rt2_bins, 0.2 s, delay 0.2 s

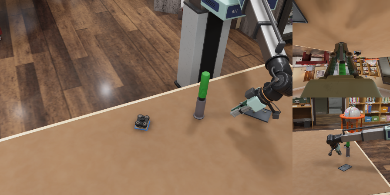R 653 -398 81, -43 -39 -81, 67 -74 0, 8. Base. Camera 1270 -1056 879, -69 30 -66, 40 92 0

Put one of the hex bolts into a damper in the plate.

0 123 94 127 139 111 107 241 128 128 128
